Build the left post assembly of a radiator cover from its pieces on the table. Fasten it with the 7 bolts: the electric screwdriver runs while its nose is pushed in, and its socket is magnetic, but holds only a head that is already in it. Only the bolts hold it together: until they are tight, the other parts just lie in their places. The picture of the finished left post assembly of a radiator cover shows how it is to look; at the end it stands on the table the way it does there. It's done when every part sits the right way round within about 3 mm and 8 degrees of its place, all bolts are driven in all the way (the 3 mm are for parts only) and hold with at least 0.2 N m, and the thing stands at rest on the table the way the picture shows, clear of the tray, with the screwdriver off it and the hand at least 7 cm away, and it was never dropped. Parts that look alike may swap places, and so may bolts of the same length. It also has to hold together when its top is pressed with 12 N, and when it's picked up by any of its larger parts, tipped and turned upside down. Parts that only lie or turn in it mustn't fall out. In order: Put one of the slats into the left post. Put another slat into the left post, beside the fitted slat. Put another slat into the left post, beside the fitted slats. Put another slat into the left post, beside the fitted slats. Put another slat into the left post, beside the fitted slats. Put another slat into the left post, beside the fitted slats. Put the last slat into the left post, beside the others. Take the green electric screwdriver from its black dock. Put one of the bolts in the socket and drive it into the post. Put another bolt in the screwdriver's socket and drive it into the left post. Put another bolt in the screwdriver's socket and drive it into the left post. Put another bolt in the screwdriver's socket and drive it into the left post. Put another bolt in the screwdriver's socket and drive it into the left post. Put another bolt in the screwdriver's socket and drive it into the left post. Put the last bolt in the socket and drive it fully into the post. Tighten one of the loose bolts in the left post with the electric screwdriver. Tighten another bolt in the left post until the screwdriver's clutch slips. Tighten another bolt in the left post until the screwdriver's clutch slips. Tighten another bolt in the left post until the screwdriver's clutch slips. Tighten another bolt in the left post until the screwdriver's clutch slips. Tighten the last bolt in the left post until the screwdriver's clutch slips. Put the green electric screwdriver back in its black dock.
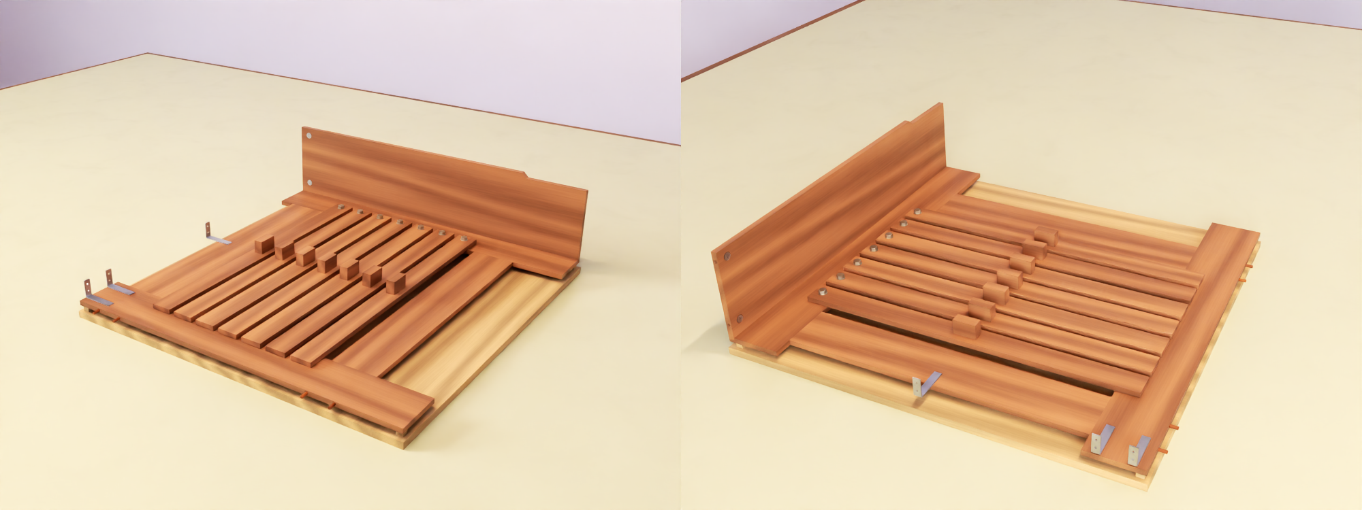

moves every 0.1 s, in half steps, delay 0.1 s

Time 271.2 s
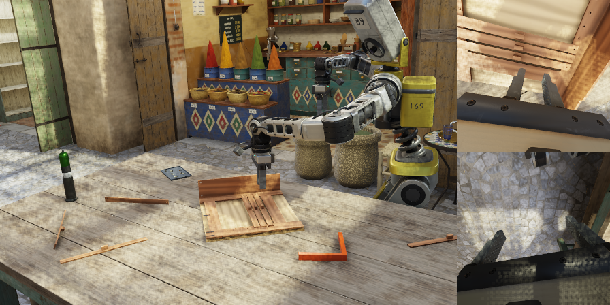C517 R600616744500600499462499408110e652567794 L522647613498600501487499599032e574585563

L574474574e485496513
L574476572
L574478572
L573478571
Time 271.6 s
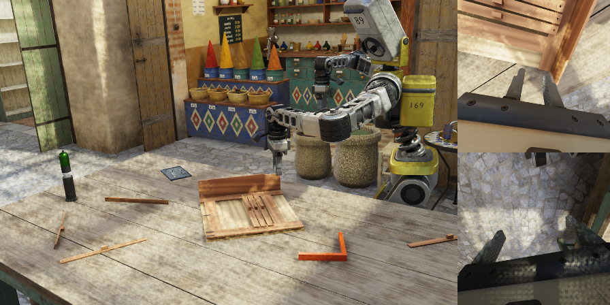C517 R600616744500600499462499408110e652567794 L540641632498600500487500599032e570585567

L569476570
L565476564
L556478555499500497500e464502545
L545482545
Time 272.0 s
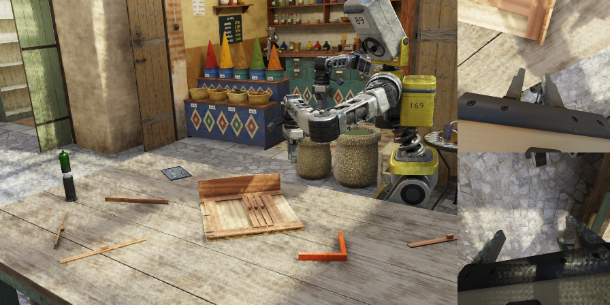C517 R600616744500600499462499408110e652567794 L553636645498600500486499599032e565587573

L527488528
hold
L501500503
hold
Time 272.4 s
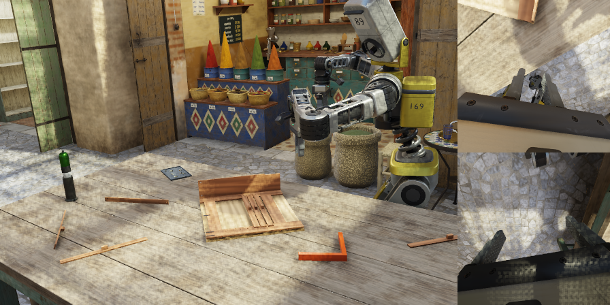C517 R600616744500600499462499408110e652567794 L559633651499600500487500599032e560587579

L500500500
hold
hold
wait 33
R502500501 L499500502 B500500496
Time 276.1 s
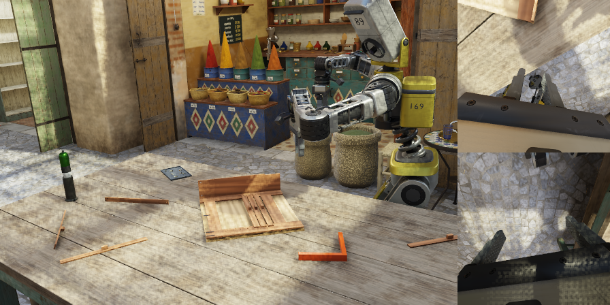C517 R600616744500600499462499408110e652567794 L559633651499600500487500599032e560587579

R508500506500502500500 L498500508500502500500 B500500484
R520500514500508500500 L498500523500508500500 B500500466
R532500521500512500500 L497500540499512502500 B500500451
R537500521500512500500 L498500542499512502500 B500500443
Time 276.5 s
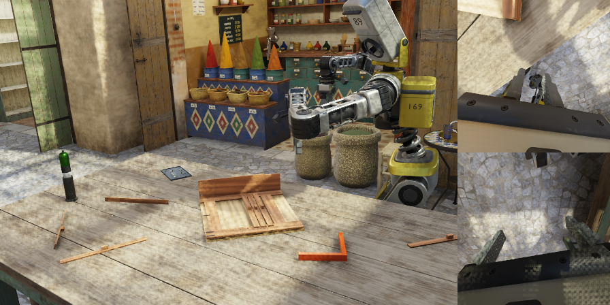C517 R609616749500600499452499412110e661568795 L558633662499600500498500600032e554587587

R529500515500510500500 L501500532500510500500 B500500442
B500500449
R495500497500498500500 L500500494500498500500 B500500464
R475500491500492500500 L495500474500492500500 B500500482
